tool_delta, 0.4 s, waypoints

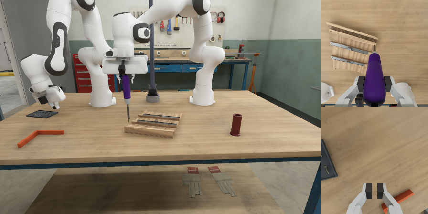R -583 343 979, 26 96 10, 90 -20 -39, 9. L -161 175 864, 0 100 0, -100 0 -4, 34. Camera 1186, 0 33 94, 100 0 0

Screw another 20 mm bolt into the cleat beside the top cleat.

R506394517510479484501 L500500499500500500466
